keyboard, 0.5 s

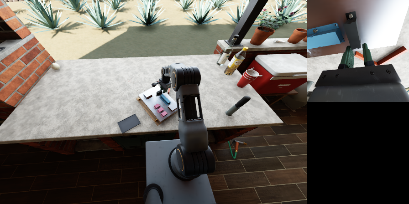R 89 652 602, -3 100 -2, -58 0 82, 26. Base. Head -4 54. Camera 716, 0 81 59, 100 0 0

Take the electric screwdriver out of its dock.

> r39
